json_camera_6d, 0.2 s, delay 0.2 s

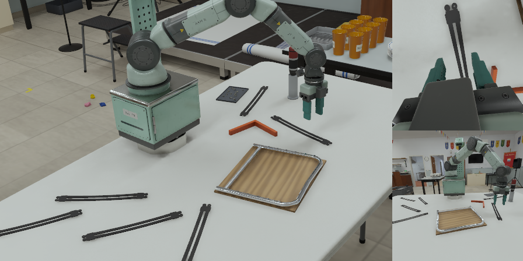R 427 -62 1967, 8 88 47, -82 33 -48, 50. Camera 1006, -8 -88 -47
{"arm": {"position": [0.427, -0.062, 1.967], "rotation": [0.573, 0.344, -0.744, -0.816, 0.327, -0.477], "gripper": 0.050}}

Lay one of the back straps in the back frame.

{"arm": {"position": [0.410, -0.053, 1.999], "rotation": [0.576, 0.343, -0.743, -0.814, 0.328, -0.480], "gripper": 0.042}}
